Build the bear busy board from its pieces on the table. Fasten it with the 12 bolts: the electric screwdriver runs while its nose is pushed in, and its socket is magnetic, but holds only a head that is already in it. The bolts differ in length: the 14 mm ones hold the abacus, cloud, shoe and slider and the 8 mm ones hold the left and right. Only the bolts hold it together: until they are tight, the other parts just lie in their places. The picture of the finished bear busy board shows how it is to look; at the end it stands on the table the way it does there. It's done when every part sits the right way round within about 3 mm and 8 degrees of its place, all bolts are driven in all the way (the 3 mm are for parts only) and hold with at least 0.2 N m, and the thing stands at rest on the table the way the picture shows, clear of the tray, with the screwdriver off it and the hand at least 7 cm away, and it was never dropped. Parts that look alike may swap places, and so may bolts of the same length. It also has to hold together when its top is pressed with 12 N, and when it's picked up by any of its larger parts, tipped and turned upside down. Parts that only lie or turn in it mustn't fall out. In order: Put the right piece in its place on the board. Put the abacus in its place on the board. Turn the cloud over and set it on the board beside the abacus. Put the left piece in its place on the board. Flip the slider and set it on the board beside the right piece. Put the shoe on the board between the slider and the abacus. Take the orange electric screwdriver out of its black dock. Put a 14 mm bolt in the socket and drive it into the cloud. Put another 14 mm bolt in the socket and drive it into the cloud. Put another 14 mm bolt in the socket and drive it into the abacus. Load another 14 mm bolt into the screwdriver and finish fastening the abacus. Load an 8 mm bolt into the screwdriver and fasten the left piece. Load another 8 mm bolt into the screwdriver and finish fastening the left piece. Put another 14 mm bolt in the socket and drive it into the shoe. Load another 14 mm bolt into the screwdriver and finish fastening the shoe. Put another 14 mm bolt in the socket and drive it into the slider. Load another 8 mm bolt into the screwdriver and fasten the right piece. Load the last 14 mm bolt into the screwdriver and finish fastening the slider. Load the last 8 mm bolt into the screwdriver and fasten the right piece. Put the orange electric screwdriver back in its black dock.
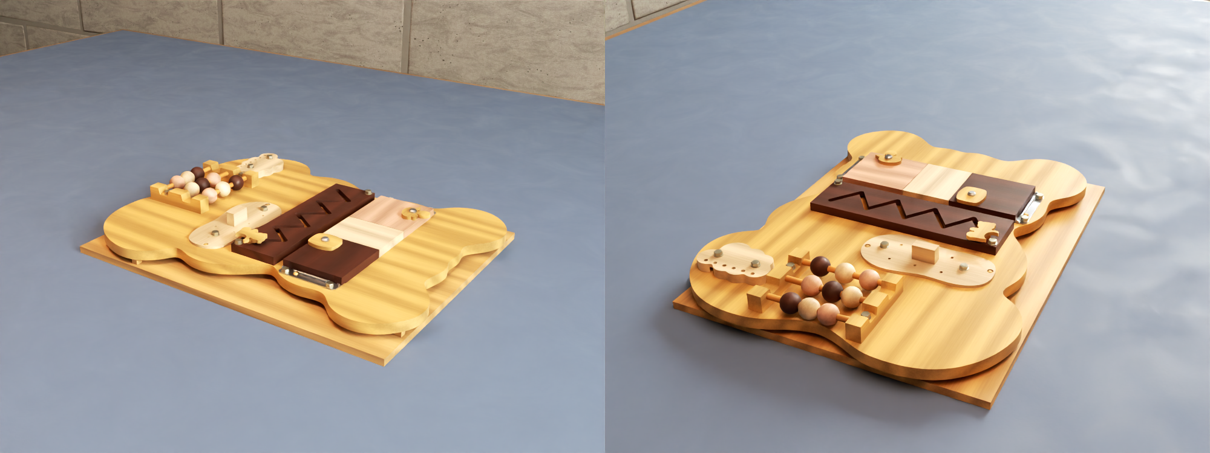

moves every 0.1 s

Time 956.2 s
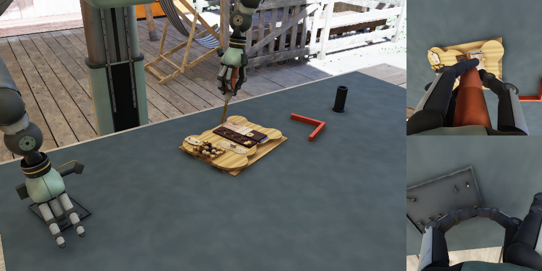C530 R412657422515599497557489419007t500487629i523603629m500512631r477601630e361548476 L526624548488598483585519550027t500515644i523500646m500470647r477499646e571520617

hold
hold
hold
L500498501
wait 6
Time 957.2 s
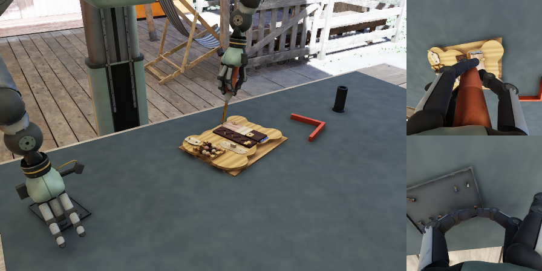C530 R412656423515599497557489419007t500487629i523603629m500512631r477601630e361548476 L526624549488598483585519550027t500515644i523500646m500470647r477499646e571520617

hold
hold
hold
hold
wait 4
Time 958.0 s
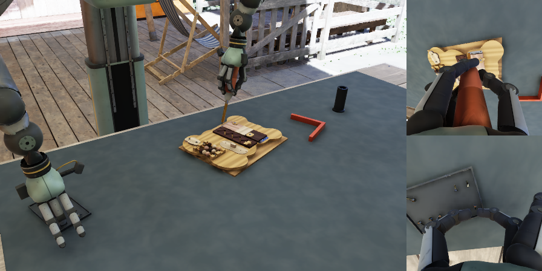C530 R412656423515599497557489419007t500487629i523603629m500512631r477601630e361548476 L526624549488598483585519550027t500515644i523500646m500470647r477499646e571520617

hold
hold
hold
hold
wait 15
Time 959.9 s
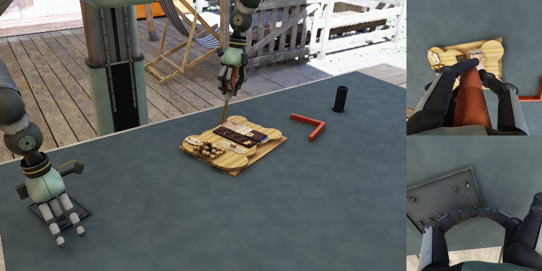C530 R412656423515599497557489419007t500487629i523603629m500512631r477601630e361548476 L526624549488598483585519550027t500515644i523500646m500470647r477499646e571520617

hold
hold
hold
hold
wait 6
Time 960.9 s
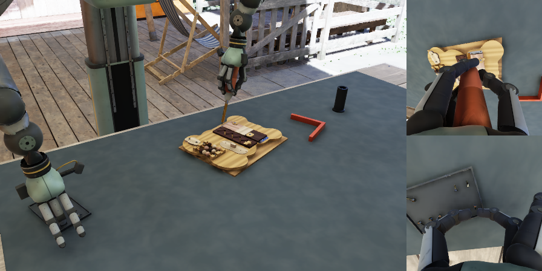C530 R412656423515599497557489419007t500487629i523603629m500512631r477601630e361548476 L526624549488598483585519550027t500515644i523500646m500470647r477499646e571520617

hold
hold
hold
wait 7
L500501500
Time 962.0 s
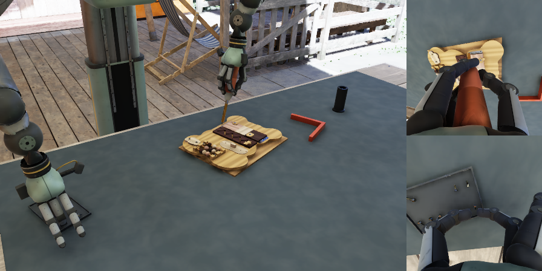C530 R412656423515599497557489419007t500487629i523603629m500512631r477601630e361548476 L526624549488598483585519550027t500515644i523500646m500470647r477499646e571520617

L501503500501500499500
L501503500
L500502500
hold
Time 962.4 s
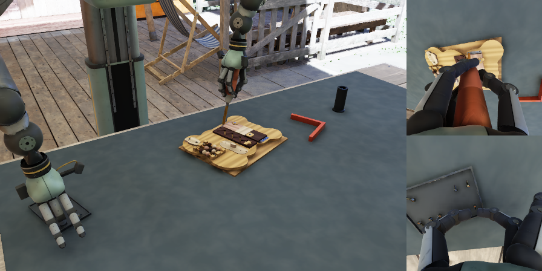C530 R412657422515599497557489419007t500487629i523603629m500512631r477601630e361548476 L526626548489598484585518550027t500515644i523500646m500470647r477499646e571521615

L498499500501500499500
L496498499503500498500e501497481
L495497497504500496500
L494497495505500495500
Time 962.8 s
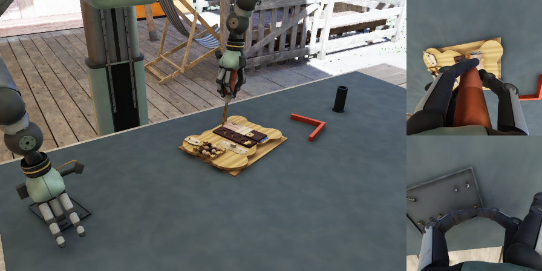C530 R412656423515599497557489419007t500487629i523603629m500512631r477601630e361549476 L525625547493599488585512551027t500515644i523500646m500470647r477499646e571520609

L493497493506500494500
L492497493507500494500
L491498493507500494500
L492499493507500493500
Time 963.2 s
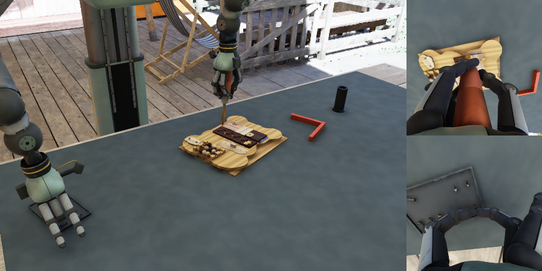C530 R412656422515599497557489419007t500487629i523603629m500512631r477601630e361549476 L522624544502600498586499551027t500515644i523500646m500470647r477499646e569520592

L492499493507500493500
L495500495505500496500
hold
L500500501500500500500
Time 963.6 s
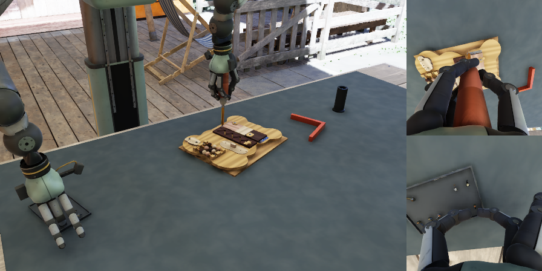C530 R412657422516599497557489419007t500487629i523603629m500512631r477601630e361549476 L520624542508600504585491551027t500515644i523500646m500470647r477499646e565520580

hold
hold
hold
hold
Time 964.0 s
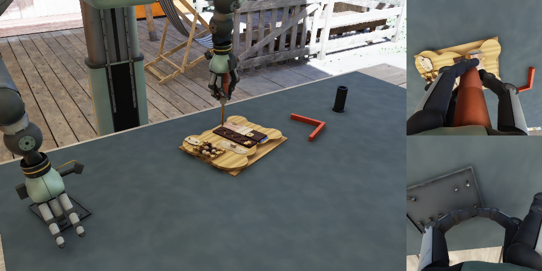C530 R412657422516599497557489419007t500487629i523603629m500512631r477601630e361549476 L520624542508600504586491551027t500515644i523500646m500470647r477499646e565520580

hold
hold
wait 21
L500499501e499497497
Re504500500 L499497501
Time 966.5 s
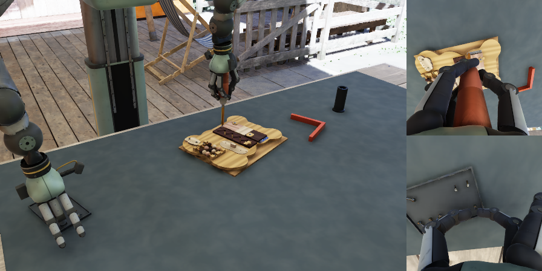C530 R412657423516599497557489419007t500487629i523603629m500512631r477601630e361549476 L520624542508600504586491551027t500515644i523500646m500470647r477499646e565520580

L499495502
L500495502
L503497507496500503500
L507497509492500507500
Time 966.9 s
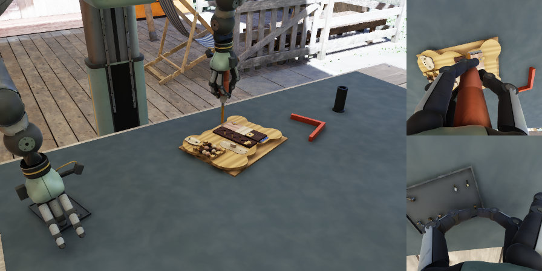C530 R412657422516599497557489419007t500487629i523603629m500512631r477601630e361549476 L521623543505600500586496551027t500515644i523500646m500470647r477499646e567518583

L510500512491500508500
L511501513491500509500
L510501512491500509500
L508499509491500508500
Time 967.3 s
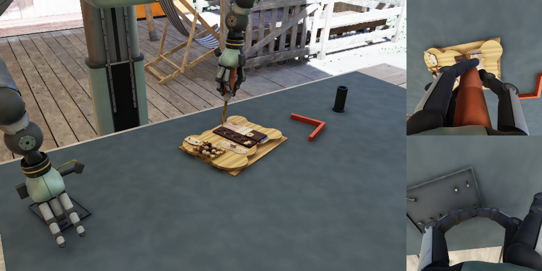C530 R412656423515599497557489419007t500487629i523603629m500512631r477601630e361548476 L525624548492599487585514551027t500515644i523500646m500470647r477499646e571519607

L505499506494500505500
hold
hold
hold
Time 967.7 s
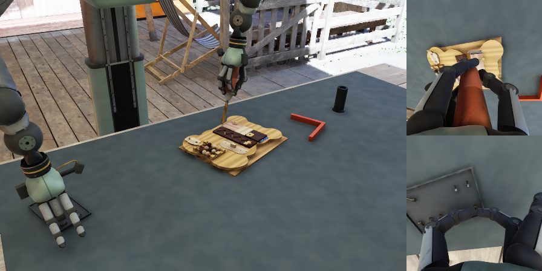C530 R412656422515599497557489419007t500487629i523603629m500512631r477601630e361549476 L526624548489598483585518550027t500515644i523500646m500470647r477499646e571519615

hold
hold
hold
hold
hold
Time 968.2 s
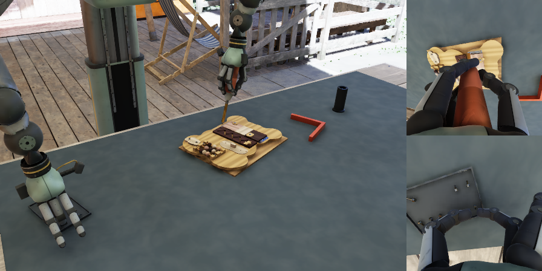C530 R412656423515599497557489419007t500487629i523603629m500512631r477601630e361549476 L526624548489598483585518550027t500515644i523500646m500470647r477499646e571519616

hold
hold
hold
hold
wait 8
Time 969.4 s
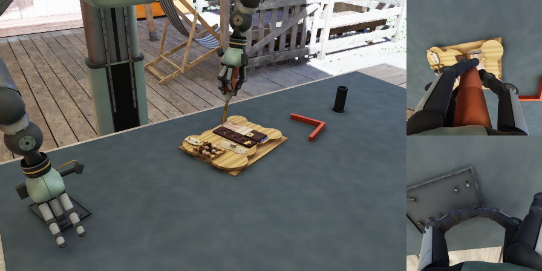C530 R412656423515599497557489419007t500487629i523603629m500512631r477601630e361549476 L526624548489598483585518550027t500515644i523500646m500470647r477499646e571519615

hold
hold
hold
hold
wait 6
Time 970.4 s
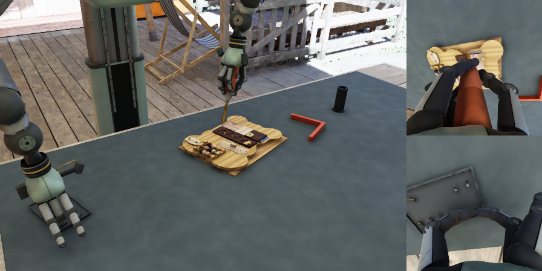C530 R412656423515599497557489419007t500487629i523603629m500512631r477601630e361549476 L526624548489598483585518550027t500515644i523500646m500470647r477499646e571519615

hold
hold
hold
hold
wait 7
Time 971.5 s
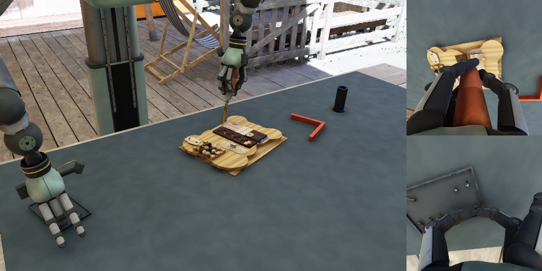C530 R412656423515599497557489419007t500487629i523603629m500512631r477601630e361549476 L526624548489598483585518550027t500515644i523500646m500470647r477499646e571519615

hold
hold
hold
hold
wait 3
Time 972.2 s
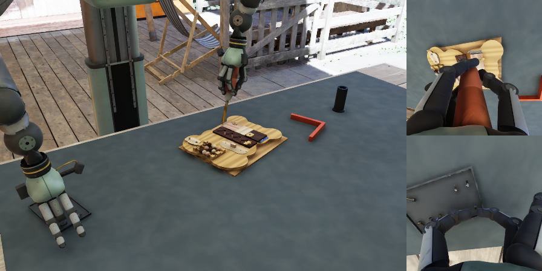C530 R412656423515599497557489419007t500487629i523603629m500512631r477601630e361549476 L526624548489598483585518550027t500515644i523500646m500470647r477499646e571519615

hold
hold
hold
hold
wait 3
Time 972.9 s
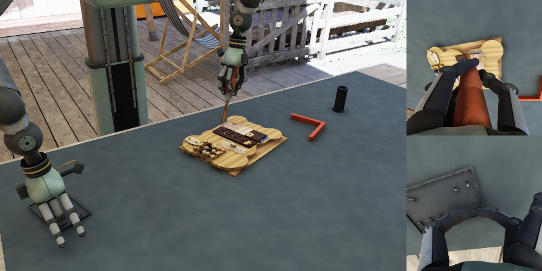C530 R412656423515599497557489419007t500487629i523603629m500512631r477601630e361549476 L526624548489598483585518550027t500515644i523500646m500470647r477499646e571519615

hold
hold
hold
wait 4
L500501501
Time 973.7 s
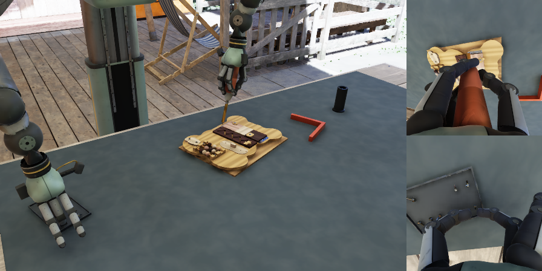C530 R412656423515599497557489419007t500487629i523603629m500512631r477601630e361549476 L526624548489598483585518550027t500515644i523500646m500470647r477499646e571519615

L500503501
L499504501
L499502501
L499500501
